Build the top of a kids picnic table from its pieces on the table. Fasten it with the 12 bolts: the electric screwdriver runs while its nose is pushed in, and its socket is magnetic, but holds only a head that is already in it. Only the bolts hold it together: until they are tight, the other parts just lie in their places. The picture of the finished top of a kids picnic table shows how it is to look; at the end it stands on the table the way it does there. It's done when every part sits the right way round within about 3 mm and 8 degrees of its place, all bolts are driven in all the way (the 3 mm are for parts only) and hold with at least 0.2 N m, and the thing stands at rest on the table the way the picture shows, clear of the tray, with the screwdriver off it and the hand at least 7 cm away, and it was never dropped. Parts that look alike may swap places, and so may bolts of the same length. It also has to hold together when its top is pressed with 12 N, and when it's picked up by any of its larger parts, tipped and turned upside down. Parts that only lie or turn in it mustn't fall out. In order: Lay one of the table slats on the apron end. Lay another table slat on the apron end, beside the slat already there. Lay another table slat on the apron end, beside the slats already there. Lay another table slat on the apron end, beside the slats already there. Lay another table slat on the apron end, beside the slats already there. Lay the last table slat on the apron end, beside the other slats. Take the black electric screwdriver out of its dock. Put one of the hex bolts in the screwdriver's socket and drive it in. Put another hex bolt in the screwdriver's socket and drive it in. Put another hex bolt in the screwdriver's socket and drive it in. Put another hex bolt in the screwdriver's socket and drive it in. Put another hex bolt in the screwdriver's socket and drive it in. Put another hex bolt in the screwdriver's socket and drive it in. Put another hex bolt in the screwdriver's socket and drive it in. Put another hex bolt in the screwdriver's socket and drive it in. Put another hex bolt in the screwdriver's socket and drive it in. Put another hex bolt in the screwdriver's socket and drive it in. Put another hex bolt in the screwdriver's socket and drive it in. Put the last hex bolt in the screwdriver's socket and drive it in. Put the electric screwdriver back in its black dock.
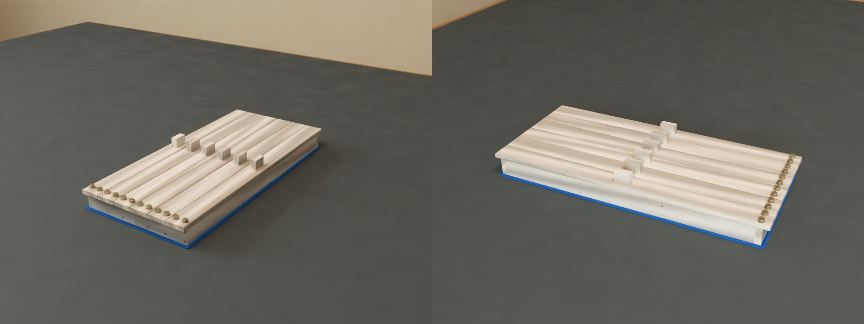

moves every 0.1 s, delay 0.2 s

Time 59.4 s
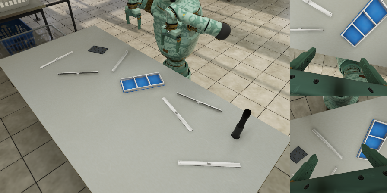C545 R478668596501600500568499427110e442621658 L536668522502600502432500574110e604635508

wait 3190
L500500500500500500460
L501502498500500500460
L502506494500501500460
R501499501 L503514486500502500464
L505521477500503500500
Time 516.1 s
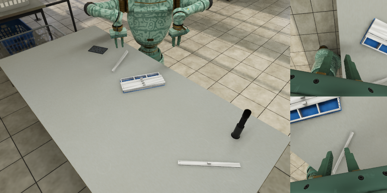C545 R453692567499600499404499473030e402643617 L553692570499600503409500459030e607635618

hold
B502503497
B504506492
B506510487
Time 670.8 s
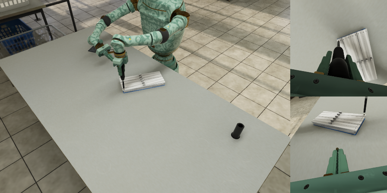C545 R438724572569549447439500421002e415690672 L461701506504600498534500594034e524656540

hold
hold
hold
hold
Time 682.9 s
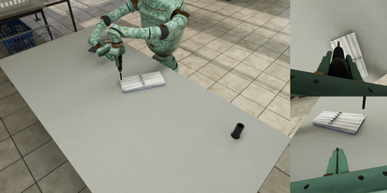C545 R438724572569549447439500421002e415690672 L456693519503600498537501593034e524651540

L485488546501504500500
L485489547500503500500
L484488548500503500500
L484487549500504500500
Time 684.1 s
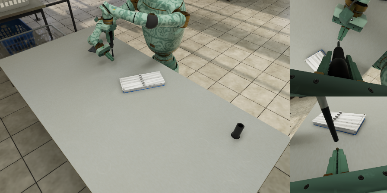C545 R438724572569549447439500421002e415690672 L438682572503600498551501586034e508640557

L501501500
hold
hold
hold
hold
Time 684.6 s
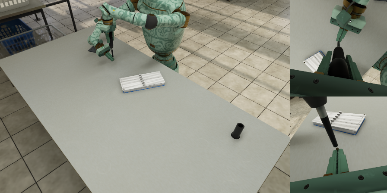C545 R438724572569549447439500421002e415690672 L438684573503600498551500586034e507642557

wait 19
L501500501
L501503500
L502504500
L502504500
R500498501 L501503500
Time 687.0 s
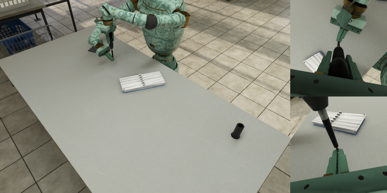C545 R438724572569549447439500421002e415690672 L438685573503600498551500586034e508642557

L501502501
L501502501
hold
R501500500 L501501500
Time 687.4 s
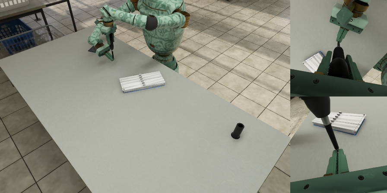C545 R438724572569549447439500421002e415689672 L438687573503600498551500586034e508643556

hold
L501501500
hold
hold
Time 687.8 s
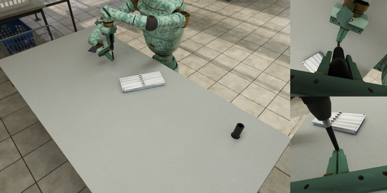C545 R438724572569549447439500421002e415690672 L438688573503600498551500586034e508644556

L501499501
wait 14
L501499500
hold
hold
hold
hold
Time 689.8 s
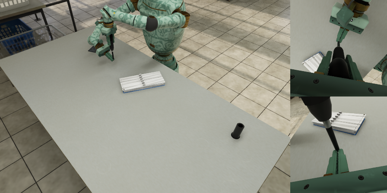C545 R438724572569549447439500421002e415690672 L439688573503600498551500586034e508644556

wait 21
R501499501500500500514
R501499501500500500507
hold
hold
R499499501 L501497501
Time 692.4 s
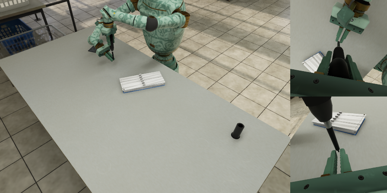C545 R438724572569549447439500421008e415689672 L439688572503600498551500586034e508644556

R498497502 L501495501
R495496506500500501500 L502494497
R490495511502502503500 L504494491
R484496518504505505500 L507496482
R479499525507508508500 L512499470
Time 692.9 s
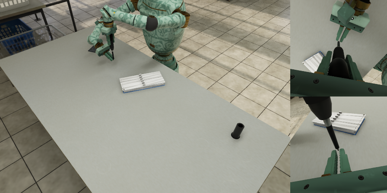C545 R436723574568550447438499421008e414688675 L439687571503600498551500586034e509644555

R474504531511511512500 L516503460
R471508537515513514500 L518506455
R469510540517515515500 L518508452
R470510540517515514500 L517507451
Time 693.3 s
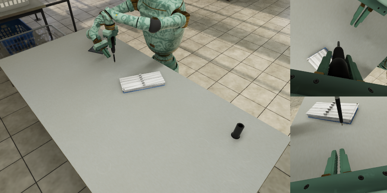C545 R428723583556563445430500428008e410684684 L443687560503600498551500586034e514645550

R471509541518515513500 L518507449
R471508543520516513500 L518508447
R470508544521516512500 L519509447
R471507544521515510500 L520509450
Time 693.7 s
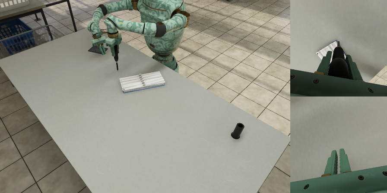C545 R415728601529584454416500446008e407674697 L450691539503600498551500586034e521649543

R471507545522515509500 L519509455
R471506546523516508500 L515509463
R471506546524516506500 L510510473
R473506544523516505500 L506511484
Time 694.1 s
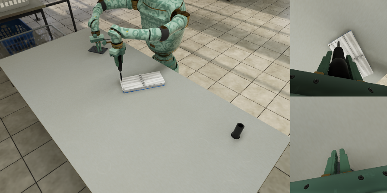C545 R403731620507597478406500467008e406667702 L458696517503600499551500586034e525653539

R475506542523515504500 L503510493
R477506542522514503500 L501507498
R481507537519513501500 L500503500
R486509528515510501500
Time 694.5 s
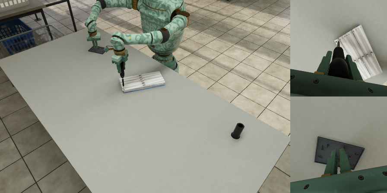C545 R391734639499599510401500490008e406663701 L461701509503600498551500586034e526656539

R492511518510506501500 L500499501
R497512509505502500500
R499511504502501500500
R500507502
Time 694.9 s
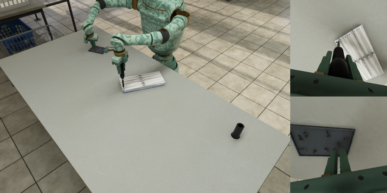C545 R385738651501595531400499505008e406663698 L461702508503600498551500586034e526657539

R500503501
hold
hold
L500498501
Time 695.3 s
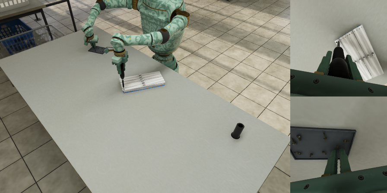C545 R384742652501594533400499506008e406664697 L461702508503600498551500586034e526657539

hold
hold
hold
hold
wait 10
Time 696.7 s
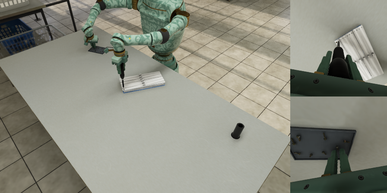C545 R384742652501594533400499506008e406664697 L461702508503600498551500586034e525657539

hold
hold
hold
hold
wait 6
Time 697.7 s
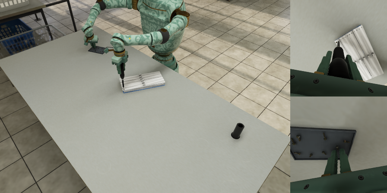C545 R384742652501594533400499506008e406664697 L461702508503600498551500586034e525657539

hold
hold
hold
hold
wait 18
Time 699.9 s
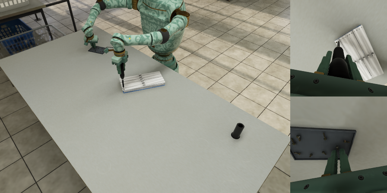C545 R384742652501594533400499506008e406664697 L461702508503600498551500586034e525657539

hold
hold
hold
hold
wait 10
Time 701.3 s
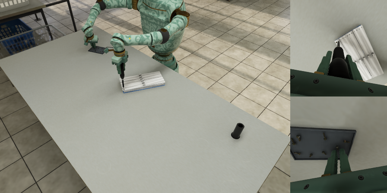C545 R384742652501594533400499506008e406664697 L461702508503600498551500586034e525657539

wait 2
R501500500
L501499501
R501501500 L501500500
R500503501 L501501500
R500503501 L500501501
R501502500
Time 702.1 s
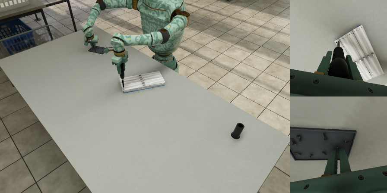C545 R384742652501594533400499506008e406665697 L461703508503600498551500586034e526657539

R501501500 L501500501
hold
hold
L500499501
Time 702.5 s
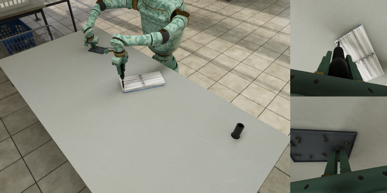C545 R384744652501594533400499506008e406665697 L461704508503600498551500586034e526658539

R500500501500500500503
R500500500500500500503
R501500500500500500496 L501498500
hold
